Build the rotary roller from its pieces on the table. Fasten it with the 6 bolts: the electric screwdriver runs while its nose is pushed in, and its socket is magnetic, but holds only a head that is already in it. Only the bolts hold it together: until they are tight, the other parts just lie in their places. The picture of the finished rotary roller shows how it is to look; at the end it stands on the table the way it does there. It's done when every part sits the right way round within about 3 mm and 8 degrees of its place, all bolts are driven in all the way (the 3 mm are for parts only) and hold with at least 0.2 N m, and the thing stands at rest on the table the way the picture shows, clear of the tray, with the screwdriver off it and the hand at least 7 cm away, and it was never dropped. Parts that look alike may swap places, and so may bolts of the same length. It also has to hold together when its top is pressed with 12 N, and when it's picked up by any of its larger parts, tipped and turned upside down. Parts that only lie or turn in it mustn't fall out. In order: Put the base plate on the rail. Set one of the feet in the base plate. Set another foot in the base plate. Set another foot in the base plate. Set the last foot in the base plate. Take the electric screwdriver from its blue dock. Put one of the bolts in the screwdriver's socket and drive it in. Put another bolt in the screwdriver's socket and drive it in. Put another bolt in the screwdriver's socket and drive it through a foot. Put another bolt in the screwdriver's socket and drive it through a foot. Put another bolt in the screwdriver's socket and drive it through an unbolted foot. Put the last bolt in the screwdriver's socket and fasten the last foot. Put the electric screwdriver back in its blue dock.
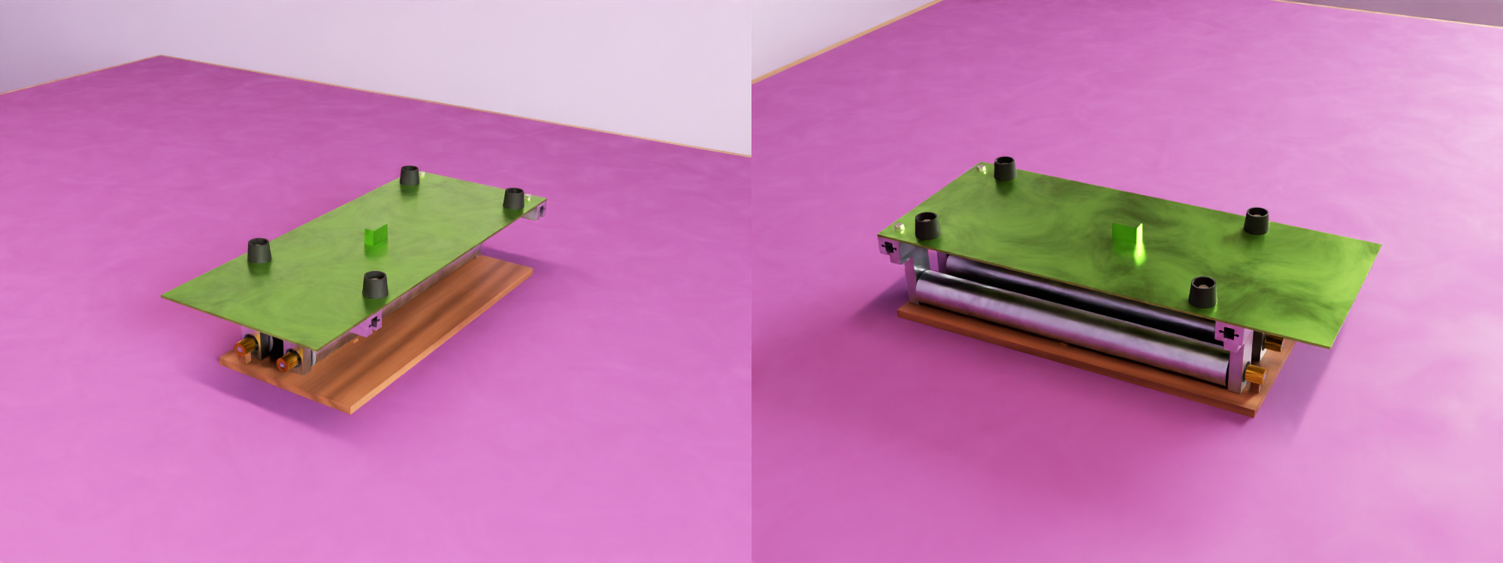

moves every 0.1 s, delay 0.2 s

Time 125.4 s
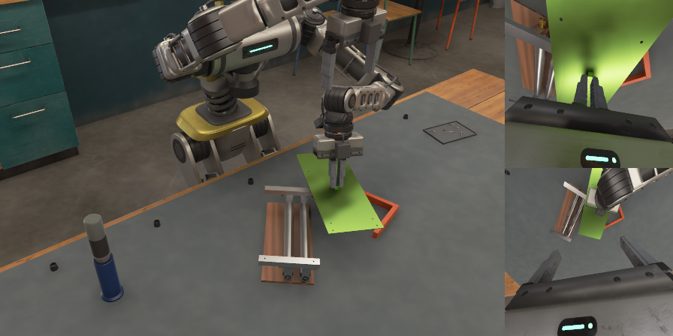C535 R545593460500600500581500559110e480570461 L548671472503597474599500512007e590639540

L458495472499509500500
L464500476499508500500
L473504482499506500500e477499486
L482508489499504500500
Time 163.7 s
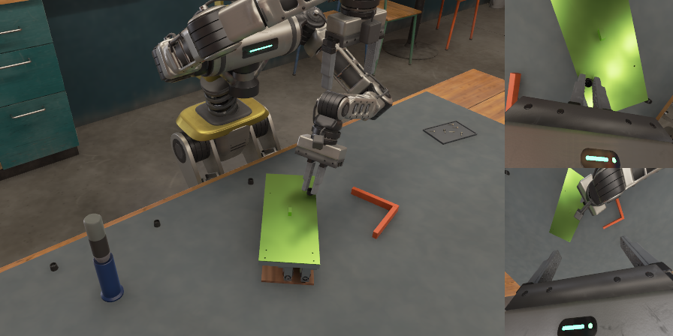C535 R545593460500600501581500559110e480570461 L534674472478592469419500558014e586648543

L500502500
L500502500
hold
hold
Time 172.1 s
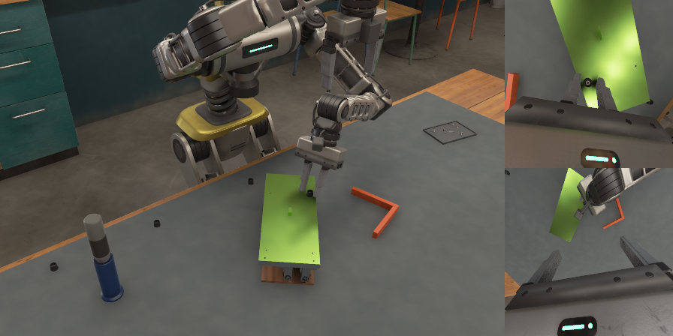C535 R545593460500600501581500559110e480570461 L534675472478592469419500558028e586649543

R497501499500500500496 L501497500
R492504499500501500500 L501493500
R484509497500503500495e479498492 L503487502
R475514495500505500500e467494490 L507481507
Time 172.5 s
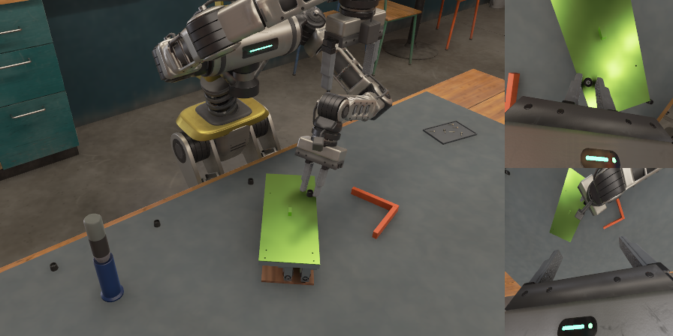C535 R544593460500600500581500559106e479570461 L534674472478592469419500558025e586648543

R467518493500506500495e457492490 L515477513
R461522492500508500500e452496489 L524475519
R457524491500509500496 L530475525e520493522
R455524491501508500500 L533476532
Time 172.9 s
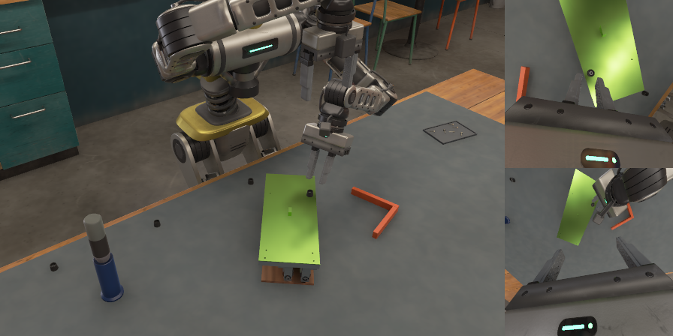C535 R530601458500600500586500551096e461568456 L540664477478592469419500558025e592644546

R455524490501508500496 L532478537
R456525490500509501500 L530479540e527481539
R455526491500509501495 L528480542
R455526491500508501500e454519502 L526479543
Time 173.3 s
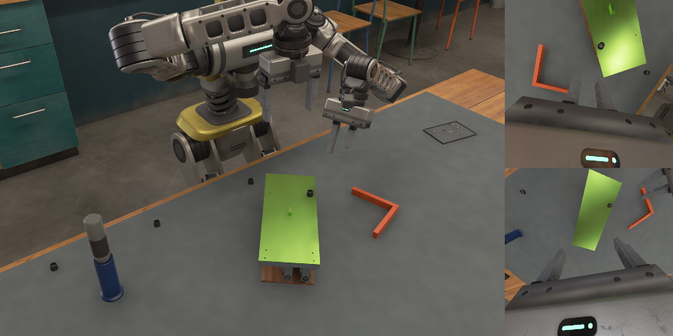C535 R513611455501600500591499541088e445573452 L553655490478592468419501558025e599642556

R454526491500508500496 L521481541
R455525490500508500500 L517484537
R455525490500509501495 L512488529
R455525490500509501500 L508493521
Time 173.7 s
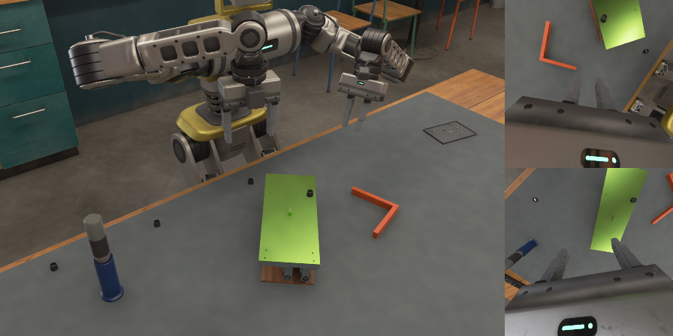C535 R494622451501600500596499529079e425582453 L563647507478592468419501558025e608635574

R455525489500508501496 L505496512
R455525489500508500500 L502498505
R455525490500509500496
R455526491500509501500
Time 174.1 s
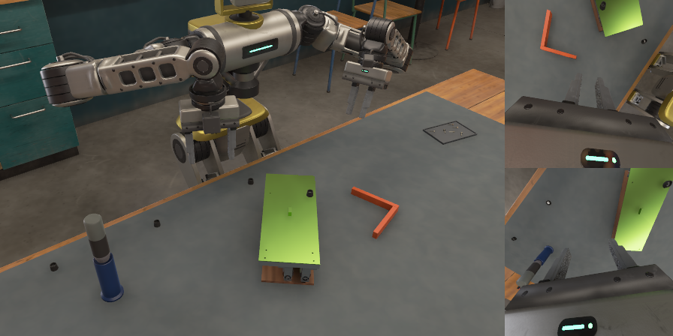C535 R474633447500600500599500517070e407594459 L567644515478592469419501558025e611632584

R456526491500508501495
R456526490500508501500
R456526490500509500496
R456526491500509500500e481524532
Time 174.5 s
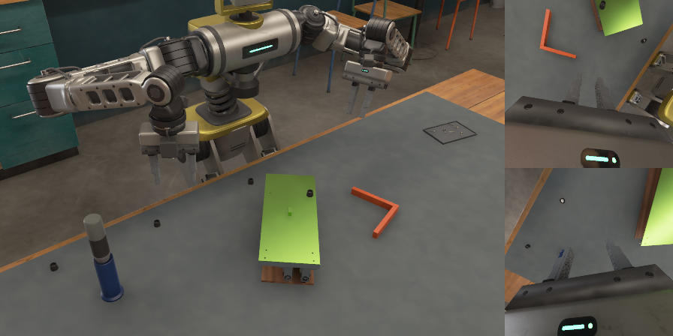C535 R452646443500600500600500502061e390609475 L567644515478592469419500558025e611632584

R455525490500508500495
R455524489500508500500
R455525490499509501496
R456526491499509501500e492513525
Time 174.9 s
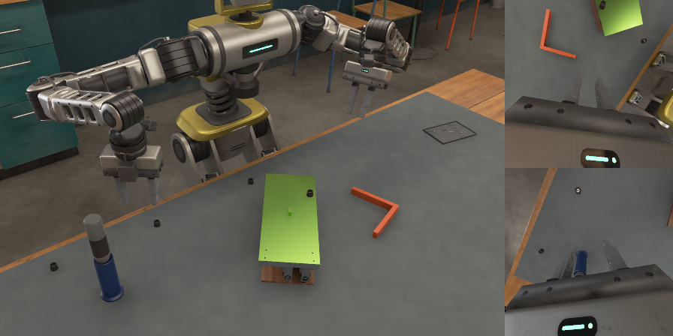C535 R435655440501600501600499491052e384616486 L567644515478592469419500558025e611632584

R456525491500508501496
R456524491500508500500
R455524491499509500495e497507517
R455525491499509500500
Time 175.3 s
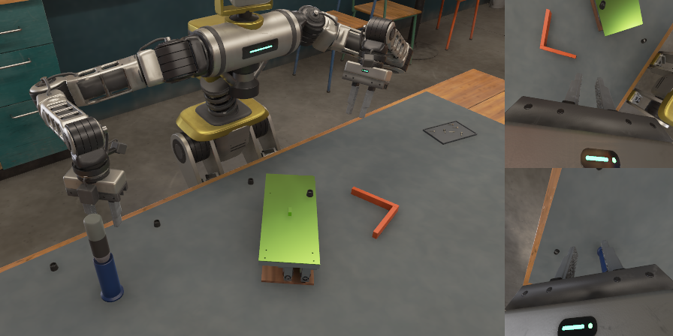C535 R416666436500600500598500479044e381621497 L567644515478592469419500558025e611632584

R457526491500508501500
R458527492500508501500e500504504 L500501500
R464524492499507500500
R472522494499505500500
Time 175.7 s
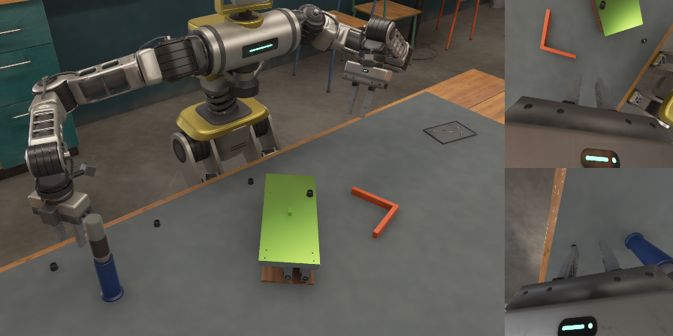C535 R397677433500600500594500466039e380623502 L567644515478592469419500558025e610631584

R481517496500503501503
R490512498500502501500
R496507499500501500495
hold
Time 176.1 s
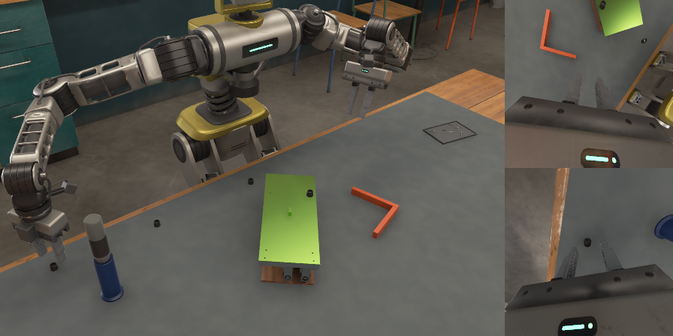C535 R386686431500600500592500460042e380624502 L567644515478592469419500558025e610631584

hold
hold
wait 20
R500502499e501504500
R500505499
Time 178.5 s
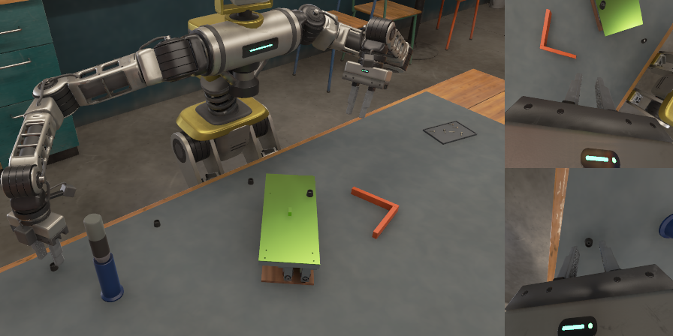C535 R386687431500600500591500459038e380624502 L567644515478592469419500558025e610631584

R500509500
R500512500
R500511500
R500508500
